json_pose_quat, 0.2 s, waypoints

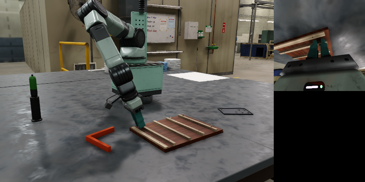R 423 -225 37, 3 36 -93, -100 7 0, 14. Camera 1164 -663 371, -85 48 -22, 50 87 0
{"arm": {"position": [0.423, -0.225, 0.037], "rotation": [0.136, -0.670, 0.719, 0.126], "gripper": 0.014}}

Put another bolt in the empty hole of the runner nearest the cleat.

{"arm": {"position": [0.422, -0.225, 0.037]}}
